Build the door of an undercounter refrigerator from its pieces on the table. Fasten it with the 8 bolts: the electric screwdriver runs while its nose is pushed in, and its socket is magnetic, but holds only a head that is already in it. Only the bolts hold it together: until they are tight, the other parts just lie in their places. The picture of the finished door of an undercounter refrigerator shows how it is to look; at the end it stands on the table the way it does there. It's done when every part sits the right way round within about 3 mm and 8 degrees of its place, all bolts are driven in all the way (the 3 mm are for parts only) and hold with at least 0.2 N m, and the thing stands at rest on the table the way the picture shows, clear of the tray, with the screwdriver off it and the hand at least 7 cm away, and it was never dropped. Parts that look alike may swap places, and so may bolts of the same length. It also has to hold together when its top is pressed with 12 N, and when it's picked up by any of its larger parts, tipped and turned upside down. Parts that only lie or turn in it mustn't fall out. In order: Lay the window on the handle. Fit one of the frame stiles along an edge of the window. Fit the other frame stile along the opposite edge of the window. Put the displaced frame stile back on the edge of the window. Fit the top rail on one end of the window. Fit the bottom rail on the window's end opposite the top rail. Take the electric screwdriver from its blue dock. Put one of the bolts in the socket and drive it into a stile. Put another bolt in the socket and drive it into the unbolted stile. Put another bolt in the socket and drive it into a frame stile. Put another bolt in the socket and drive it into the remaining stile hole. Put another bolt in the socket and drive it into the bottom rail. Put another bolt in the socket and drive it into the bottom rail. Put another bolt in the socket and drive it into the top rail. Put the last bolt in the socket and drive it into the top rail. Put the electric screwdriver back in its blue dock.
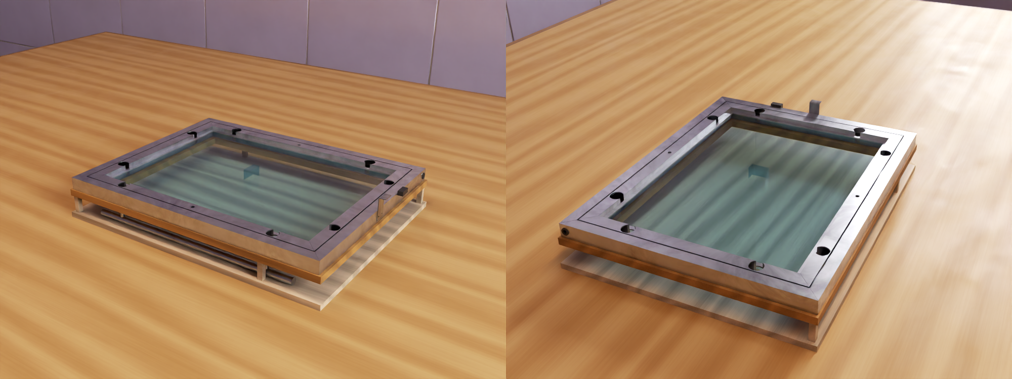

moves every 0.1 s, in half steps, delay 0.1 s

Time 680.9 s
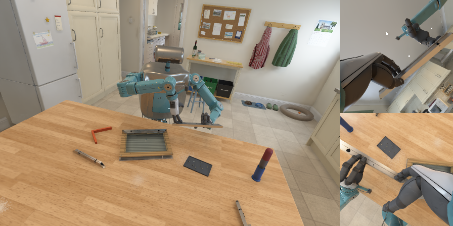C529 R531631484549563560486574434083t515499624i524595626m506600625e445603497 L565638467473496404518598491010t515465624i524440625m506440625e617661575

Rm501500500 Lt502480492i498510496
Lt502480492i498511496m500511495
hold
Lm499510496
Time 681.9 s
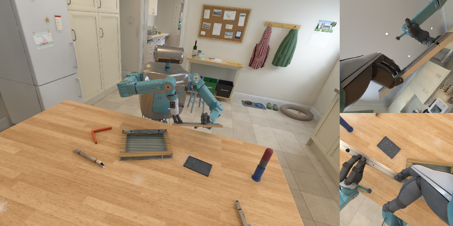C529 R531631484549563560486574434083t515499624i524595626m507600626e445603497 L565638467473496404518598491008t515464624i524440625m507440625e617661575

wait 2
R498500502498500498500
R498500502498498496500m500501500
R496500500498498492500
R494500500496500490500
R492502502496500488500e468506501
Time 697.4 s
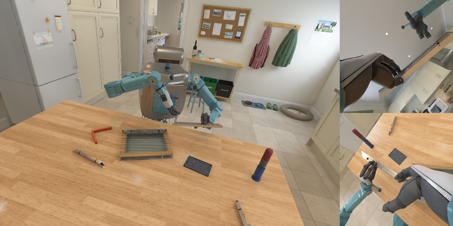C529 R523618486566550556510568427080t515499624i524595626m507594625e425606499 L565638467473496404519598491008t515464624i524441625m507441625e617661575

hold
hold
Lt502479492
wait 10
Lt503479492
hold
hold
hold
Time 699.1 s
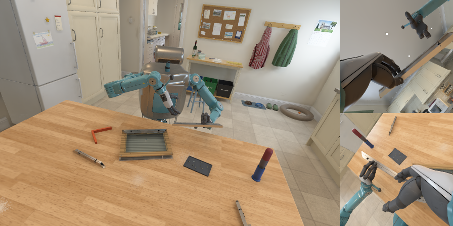C529 R523618486566550556510568427080t515499624i524595626m507594625e425606499 L565638467473496404519598491008t515465624i524441625m507441625e617661575

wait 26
Li499508497
hold
hold
hold
hold
hold
hold
hold
hold
hold
hold
hold
hold
hold
hold
hold
hold
hold
hold
hold
hold
hold
Lt503479492
hold
hold
hold
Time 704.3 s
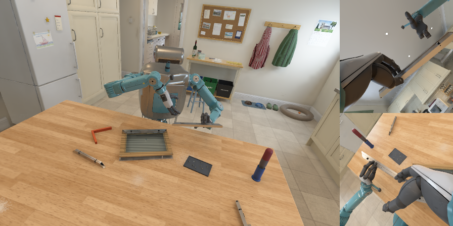C529 R523618486566550556510568427080t515499624i524595626m507594625e425606499 L565638467473496404519598491008t515464624i524441625m506441625e617661575

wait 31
Lm499509496
hold
hold
hold
hold
hold
hold
hold
hold
hold
hold
hold
hold
hold
hold
hold
hold
hold
hold
hold
hold
hold
hold
hold
hold
Ri499501500m500498500
Rt500497500i497504500m499480495
Rt500492500i494508499m498461479
Rt501490499i494509498m499457461
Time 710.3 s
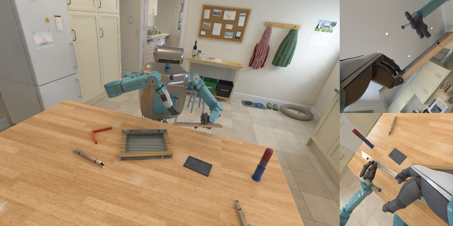C529 R523618486566550556510568428074t515494624i520601625m505565613e425606499 L565638467473496404519598491008t515464624i524441625m506441625e617661575

Rt500492498i494506498m501470460
Rt500496499m501487473
hold
Rt500499500m500498493
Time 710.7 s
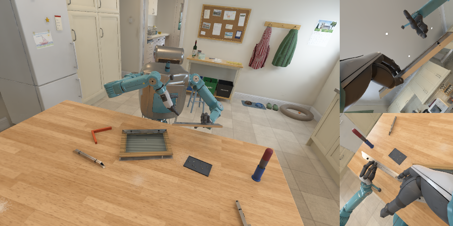C529 R523618486566550556510568427072t515488623i515605624m506544579e425606499 L565638467473496404519598491008t515464624i524441625m506441625e617661575

Rm500499495
hold
hold
hold
E491494
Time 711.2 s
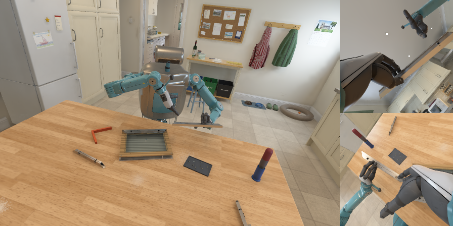C529 R523618486566550556510568427072t515488623i515605624m506543574e425606499 L565638467473496404519598491008t515464624i524441625m506441625e617661575

E473482
E457472
E458473
hold
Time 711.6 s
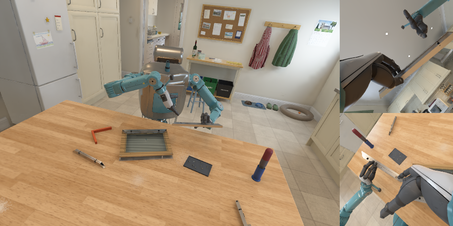C529 R523618486566550556510568427072t515488623i515605624m506543574e425606499 L565638467473496404519598491008t515464624i524441625m506441625e617661575

hold
hold
hold
hold
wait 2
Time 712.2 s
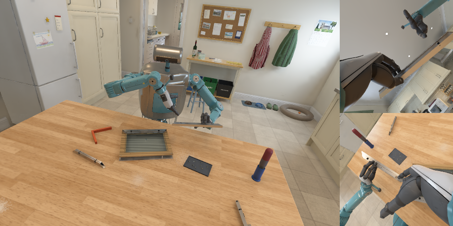C529 R523618486566550556510568427072t515488623i515605624m506543574e425606499 L565638467473496404519598491009t515464624i524441625m506441625e617661575

hold
hold
hold
hold
hold
hold
hold
hold
hold
hold
Li498509497
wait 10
Rt500501500i500496501
R497498492t500506502i500488502 Lt502479492
R491496483496498503500t500511501i500483497
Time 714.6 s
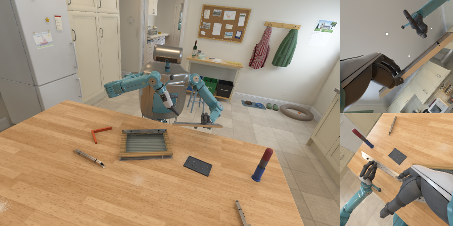C529 R523618485565551556510568427065t515491624i515597625m506543574e425606499 L565638467473496404519598491008t515464624i524441625m506441625e617661575

R483490468493496507500t500514501i500486495e504480501
R477484453489494510500t500512498i500489488
R469478438484494512500t500509493i501489485
R463476427482492515500t500510487i501489488
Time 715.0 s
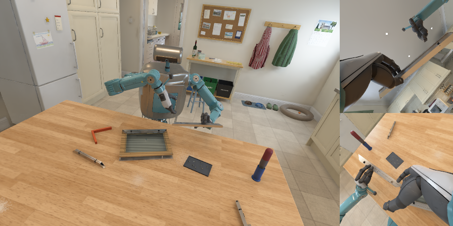C529 R518615476560559554508563423042t515505623i516581614m506543574e427602499 L565638467473496404519598491008t515464624i524441625m506441625e617661575

R463472427482492513500t501511484i501497493
R468474436483494511500t501511488i500498499
R477480453487496510500t499501500i500497499
R485486468491496507500t499502504i501492499m500500497
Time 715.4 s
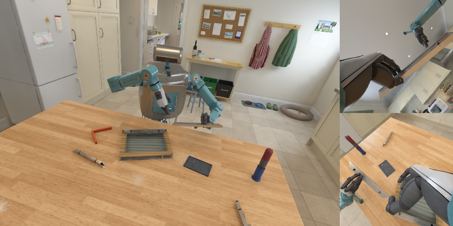C529 R511610462552569550507554416027t516517608i516575607m506543574e432597499 L565638467473496404519598491008t515464624i524441625m506441625e617661575

R491492483t500506502i502490497
Rt500510498i501491497m501500497
Rt501508496i501496499m501500497
Rt500494497i498508502m500500499
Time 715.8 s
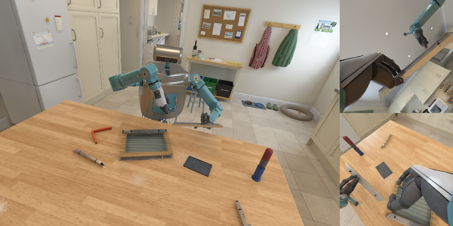C529 R510610460550571549508553416015t516524610i518565604m507543571e433596499 L565638467473496404519598491008t515464624i524441625m506441625e617661575

Rt501495497m500500504
Ri499508502
hold
hold
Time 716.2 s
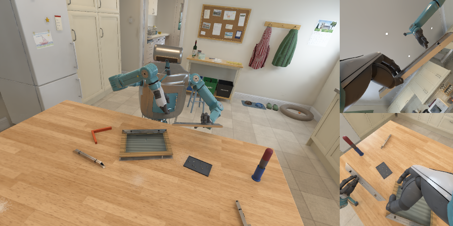C529 R510610460550571549507553415025t517519607i517574607m507543575e433596499 L565638467473496404519598491008t515464624i524441625m506441625e617661575

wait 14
L500498500
L496494499
L492484497502500498500e503492493
L485476496503500495500e508484489
L481468495503500495500e510478484
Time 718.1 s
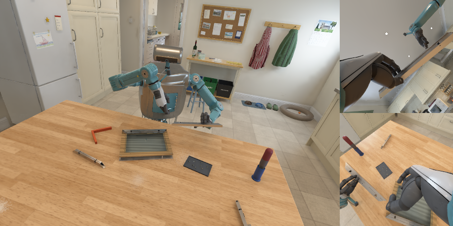C529 R510609460550571549507553415025t517519607i517574607m507543575e433596499 L563636467473497404520598492008t515464624i524441625m506441625e618659574

L477462493505500493500e510476482
L475460494505500493500e511474478
L471460494505500493500e511470476
L469462494507498491500e510468474
